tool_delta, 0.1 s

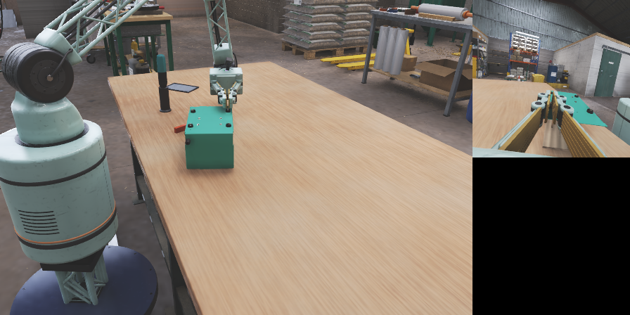R -27 388 1133, 5 3 -100, -100 1 -5, 5. Base. Camera 538, 0 46 89, 100 0 0

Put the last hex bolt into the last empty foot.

R498500500500500500501
